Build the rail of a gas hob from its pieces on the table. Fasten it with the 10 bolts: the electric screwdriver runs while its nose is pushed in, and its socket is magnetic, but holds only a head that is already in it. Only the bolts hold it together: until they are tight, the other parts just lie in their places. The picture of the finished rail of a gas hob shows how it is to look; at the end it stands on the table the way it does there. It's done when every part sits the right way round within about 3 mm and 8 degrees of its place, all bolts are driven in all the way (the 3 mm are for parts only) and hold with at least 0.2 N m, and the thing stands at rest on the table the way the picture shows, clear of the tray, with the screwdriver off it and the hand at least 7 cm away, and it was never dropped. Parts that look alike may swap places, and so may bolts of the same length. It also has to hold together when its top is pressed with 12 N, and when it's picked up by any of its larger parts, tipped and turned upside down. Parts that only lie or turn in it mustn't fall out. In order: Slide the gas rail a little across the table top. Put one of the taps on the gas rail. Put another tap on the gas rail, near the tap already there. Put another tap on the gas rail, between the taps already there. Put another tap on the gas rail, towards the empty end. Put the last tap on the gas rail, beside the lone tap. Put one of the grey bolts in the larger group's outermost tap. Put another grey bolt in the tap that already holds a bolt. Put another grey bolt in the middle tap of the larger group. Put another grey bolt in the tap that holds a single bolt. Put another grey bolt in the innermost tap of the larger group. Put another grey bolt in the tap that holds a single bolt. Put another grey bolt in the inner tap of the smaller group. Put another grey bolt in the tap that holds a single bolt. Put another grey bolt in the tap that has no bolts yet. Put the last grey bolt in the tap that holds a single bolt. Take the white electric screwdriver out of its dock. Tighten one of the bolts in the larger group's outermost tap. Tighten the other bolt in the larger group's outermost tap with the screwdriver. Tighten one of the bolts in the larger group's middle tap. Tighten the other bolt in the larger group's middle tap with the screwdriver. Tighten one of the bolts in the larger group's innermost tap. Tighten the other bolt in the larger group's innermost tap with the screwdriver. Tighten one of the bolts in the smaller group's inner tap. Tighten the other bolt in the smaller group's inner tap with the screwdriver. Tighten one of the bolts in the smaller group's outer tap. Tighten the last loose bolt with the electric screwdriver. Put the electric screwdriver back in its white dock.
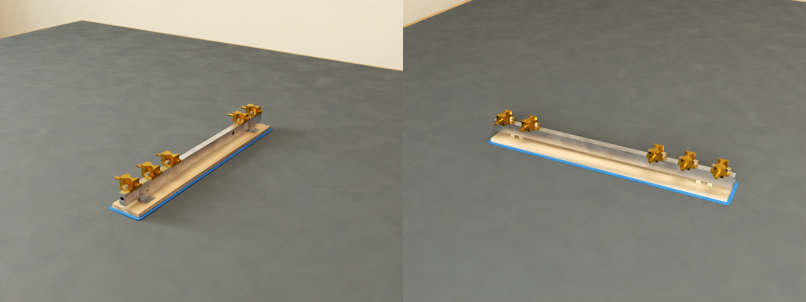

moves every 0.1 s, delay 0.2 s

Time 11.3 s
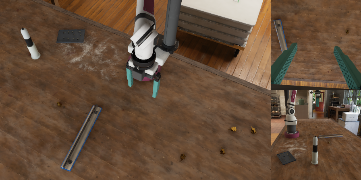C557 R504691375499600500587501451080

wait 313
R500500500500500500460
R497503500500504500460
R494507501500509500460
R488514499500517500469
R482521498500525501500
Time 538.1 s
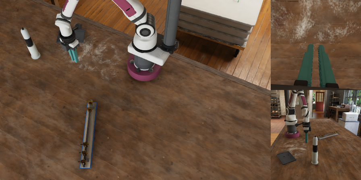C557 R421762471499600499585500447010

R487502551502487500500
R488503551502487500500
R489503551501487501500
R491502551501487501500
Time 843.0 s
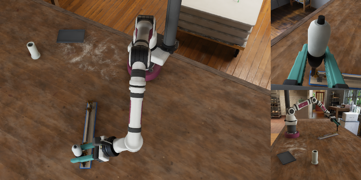C557 R440742336411546497497501600029

hold
hold
hold
hold
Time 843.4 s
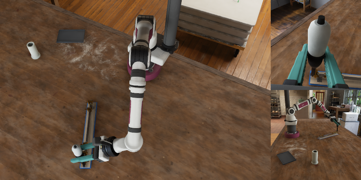C557 R440742336411546497497501600029

hold
hold
hold
hold
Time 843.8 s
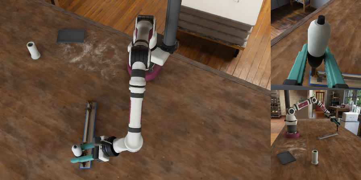C557 R440742336411546497497501600029

hold
hold
hold
hold
hold
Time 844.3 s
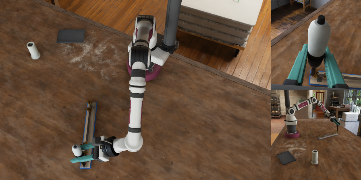C557 R440742336411546497497501600029

hold
hold
hold
hold
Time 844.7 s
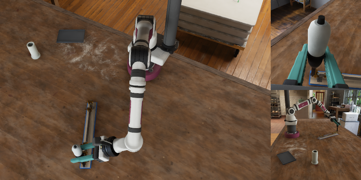C557 R440742336411546497497501600029

hold
hold
hold
hold
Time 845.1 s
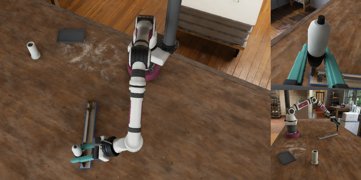C557 R440742336411546497497501600029

hold
hold
hold
hold
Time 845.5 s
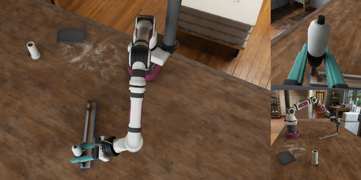C557 R440742336411546497497501600029

hold
R500502500
R500501500500498499500
R500500500500497499500
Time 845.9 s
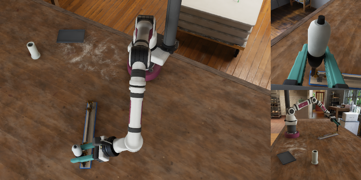C557 R440742336411546497497501600029

R500499500500498500500
R500497500500498500500
R500496500
R501492500
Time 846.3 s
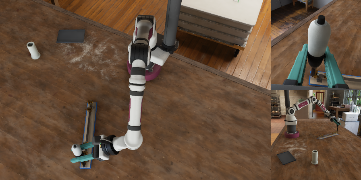C557 R440741336412547494494501600029

R501491501500501500500
R500490505500502500500
R499490509500503500500
R498493509501503500500
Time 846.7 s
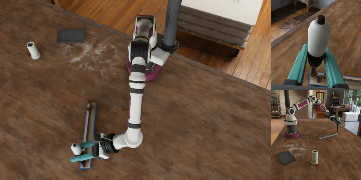C557 R440738336412547494494501600029

R498497506
R499499503500501501500
hold
hold
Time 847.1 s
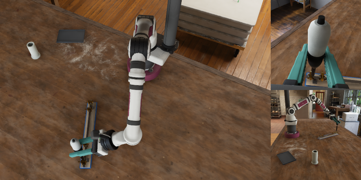C557 R439736339412547497497500600029

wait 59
R500500500
R500501501
R501503501
R502505501
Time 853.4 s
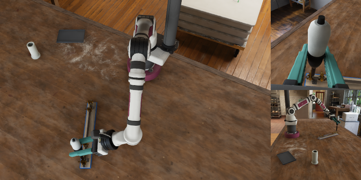C557 R439736340411546497497500600029

R502506501
R501505501
R501503500
hold
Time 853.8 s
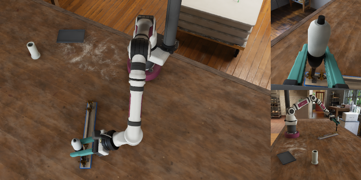C557 R440739340411546497497500600029

R500501499
R500501500
R500502501
hold
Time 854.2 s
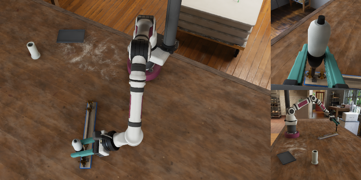C557 R440739340411546497497500600029

R500502500
R500503500
R500504500
hold
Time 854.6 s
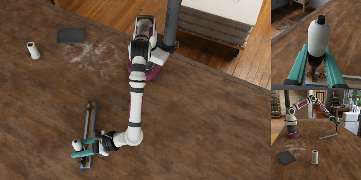C557 R440740340411546497497500600029

R500503500
R500503501
R500503500
R500503500
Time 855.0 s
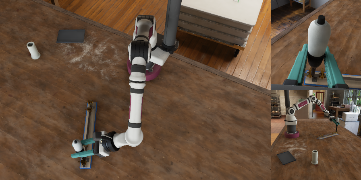C557 R440741340411546497497501600029

R500503500
R500503500500500499500
hold
R500503501
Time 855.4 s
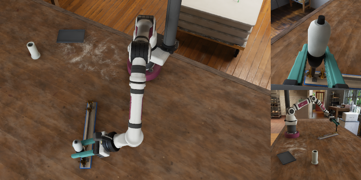C557 R440741340411546498497500600029

hold
hold
hold
hold
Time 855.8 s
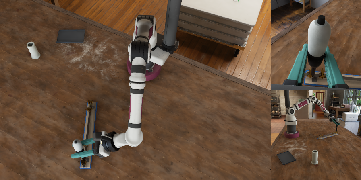C557 R440741340411546497497501600029

hold
hold
hold
hold
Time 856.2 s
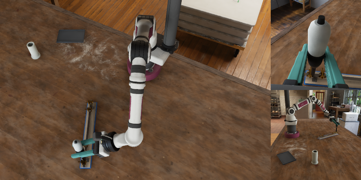C557 R440741340411546497497501600029

hold
hold
R500503500
R500504500
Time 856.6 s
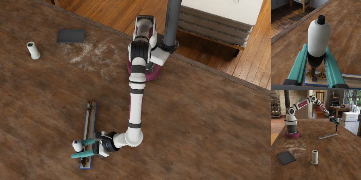C557 R440741340411546497497501600029

hold
hold
R500503501
R500504501
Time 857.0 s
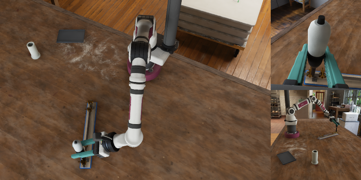C557 R440742340411546497497500600029

hold
R500503500
hold
hold
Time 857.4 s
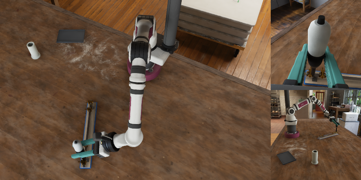C557 R440742340411546497497501600029

hold
hold
hold
hold
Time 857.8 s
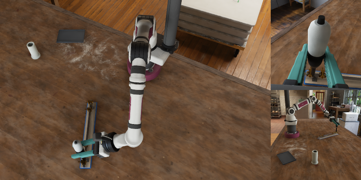C557 R440742340411546497497500600029

hold
hold
hold
hold
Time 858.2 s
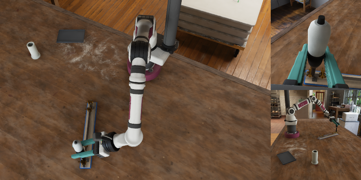C557 R440742340411546497497500600029

hold
hold
hold
hold
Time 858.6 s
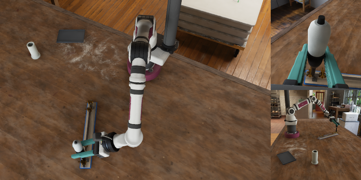C557 R440742340411546497497500600029

hold
hold
hold
hold
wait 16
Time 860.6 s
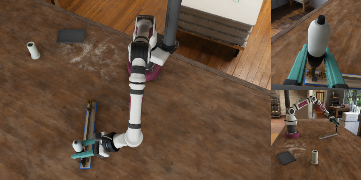C557 R440742340411546497497500600029

hold
hold
hold
hold
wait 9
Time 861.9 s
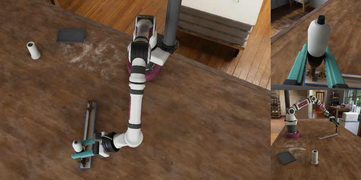C557 R440742340411546497497500600029

R500502500500499500500
R499501500500498500500
R499500499500497500500
R500499499
R500498499500499500500
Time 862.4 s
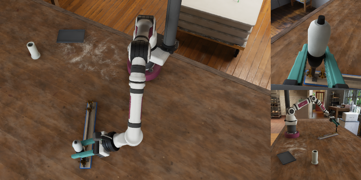C557 R440742340412547495494500600029

R500496499
R500493500
R500490501500501500500
R499489505500504500500
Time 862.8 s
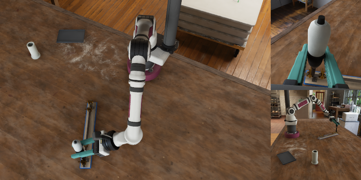C557 R440740340412547494494500600029

R499491510500508500500
R499494513500510500500
R499496513500510500500
R498498510500508500500
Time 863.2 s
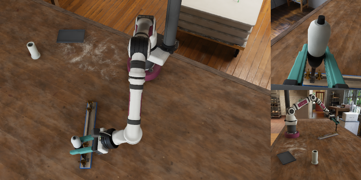C557 R439736343412547503504500600029

R499499506500505500500
hold
hold
hold
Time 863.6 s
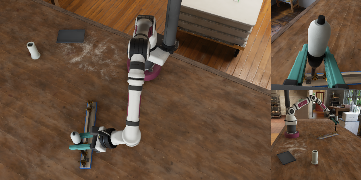C557 R439736346412547510512501599029

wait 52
R500500500
R500502500
R501504499
R503505499
R503505500
R501505500
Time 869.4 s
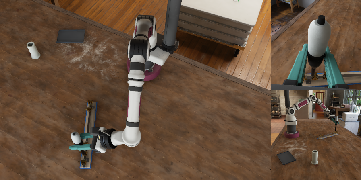C557 R439737346412547510512501599029

R500504499
R500502500
hold
R501501500
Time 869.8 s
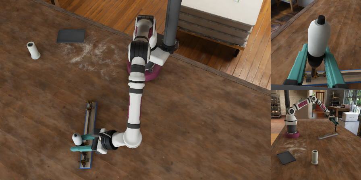C557 R440739346412547510512501599029

hold
R501502501
R500502501
R500504501
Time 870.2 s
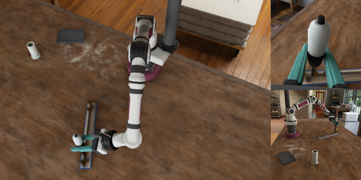C557 R440740346412547510512501599029

hold
R499504501
hold
hold
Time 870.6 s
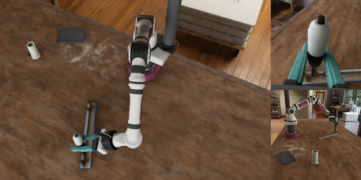C557 R440740346412547510512501599029

R500503500
R500504500
hold
R500503500
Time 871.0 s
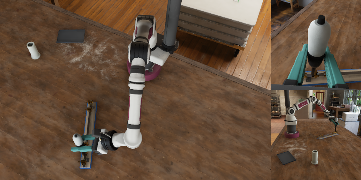C557 R440741346412547510512501599029

hold
R500503500
R500503500
hold
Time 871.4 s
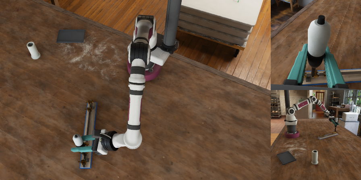C557 R440741346412547510512500599029

hold
hold
hold
hold
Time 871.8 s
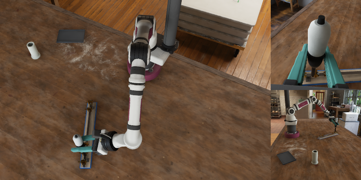C557 R440741346412547510512500599029

hold
hold
R500503500
hold
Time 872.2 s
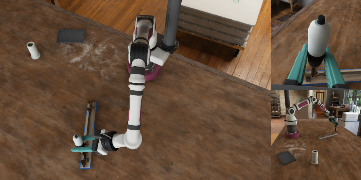C557 R440741346412547510512500599029

R500503500
hold
R500503500
R500504500
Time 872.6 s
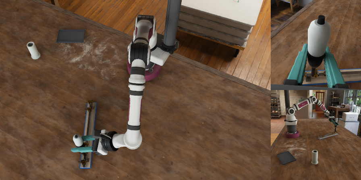C557 R440742346412547510512500599029

hold
R500504500
hold
hold
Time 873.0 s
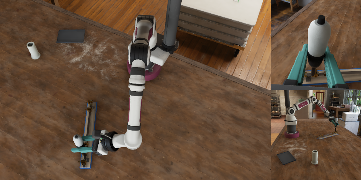C557 R440742346412547510512500599029

hold
hold
hold
hold
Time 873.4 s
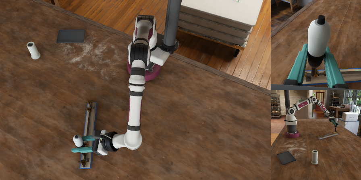C557 R440742346412547510512500599029

hold
hold
hold
hold
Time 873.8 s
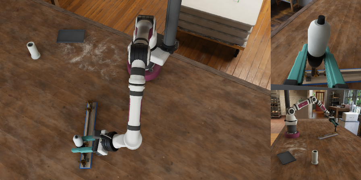C557 R440742346412547510512500599029

hold
hold
hold
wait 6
R500502500500499500500
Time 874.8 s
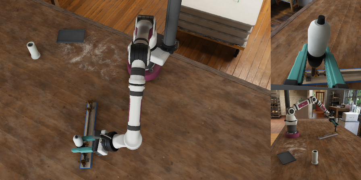C557 R440742346412547510512500599029

R500501500500498500500
R500499500500497499500
R500498500500497499500
R500498500
R500495500
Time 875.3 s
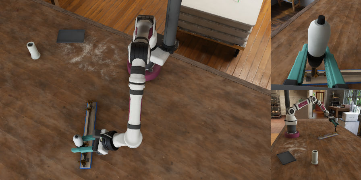C557 R440741346412547507508500600029

R500490500
R499489503500501500500
R498490508500502501500
R498491510500503501500
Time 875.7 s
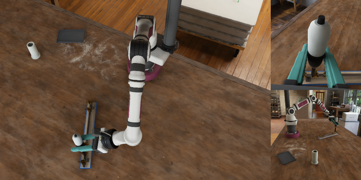C557 R440739346412547507508500600029

R499495509500503500500
R499497506
R500498503
hold
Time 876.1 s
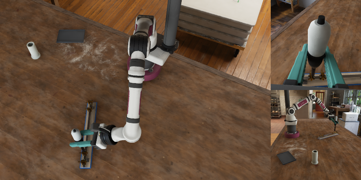C557 R439736350412547509511501599029

R500500500
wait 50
R501500500
R501502500
R502504500
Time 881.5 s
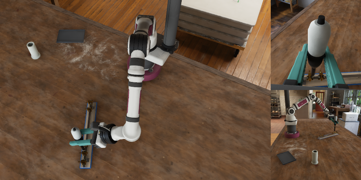C557 R439736350412547510511500599029

R502506500
R502506500
R502505500
R501503500
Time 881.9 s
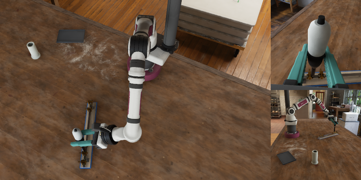C557 R440738350412547510511500599029

R500502500
hold
R500501500
R500502500
